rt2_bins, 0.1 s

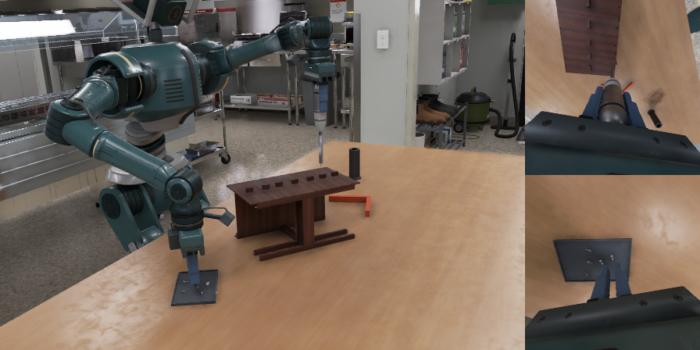R 458 -451 49, 0 1 -100, 70 -71 -1, 11. L 531 72 337, 0 0 -100, -72 70 0, 34. Base. Camera 1140 -1267 595, -49 82 -29, 86 50 -5

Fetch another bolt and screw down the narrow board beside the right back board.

0 128 128 126 128 128 128 230 128 128 128 128 128 128 255 128 128 128
